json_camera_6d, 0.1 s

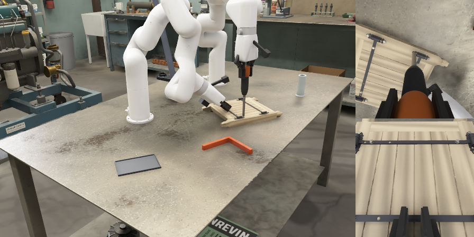R 214 -59 1485, 73 48 49, 35 36 -86, 14. L 279 -194 1344, 5 93 36, -74 27 -61, 37. Camera 596, -3 -92 -39
{"right": {"position": [0.214, -0.059, 1.485], "rotation": [0.591, -0.801, -0.096, 0.350, 0.361, -0.865], "gripper": 0.014}, "left": {"position": [0.279, -0.194, 1.344], "rotation": [0.669, 0.237, -0.704, -0.742, 0.272, -0.613], "gripper": 0.037}}

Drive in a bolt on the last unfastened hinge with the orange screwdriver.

{"right": {"position": [0.213, -0.054, 1.487], "rotation": [0.599, -0.795, -0.090, 0.350, 0.362, -0.864], "gripper": 0.014}, "left": {"position": [0.279, -0.189, 1.347], "rotation": [0.669, 0.238, -0.704, -0.742, 0.272, -0.613], "gripper": 0.000}}
